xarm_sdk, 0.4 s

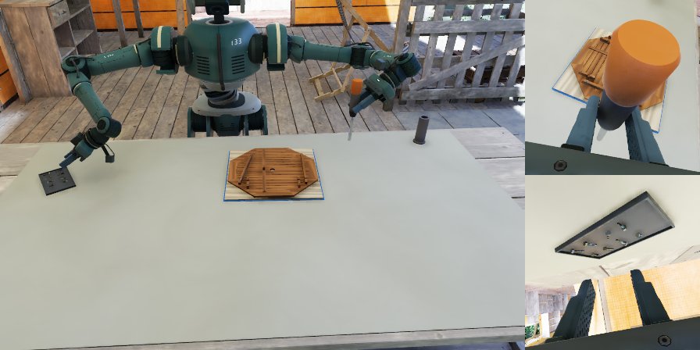R 397 -536 77, 2 -82 -57, 100 2 0, 40. L 406 442 247, 13 -79 -60, -99 -17 1, 29. Base. Camera 1610 95 793, -83 3 -55, 5 100 -1
right.set_servo_cartesian([396.6, -536.0, 76.7, 180.0, 55.3, 91.3])
right.set_gripper_position(308)
left.set_servo_cartesian([405.8, 442.4, 246.5, 179.1, -53.4, -79.7])
left.set_gripper_position(225)
base.move(0.0, 0.0, 0.0)

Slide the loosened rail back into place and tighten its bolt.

right.set_servo_cartesian([395.5, -514.6, 77.9, 189.2, 53.0, 105.0])
right.set_gripper_position(184)
left.set_servo_cartesian([405.6, 442.4, 247.3, 179.1, -53.5, -79.7])
left.set_gripper_position(1)
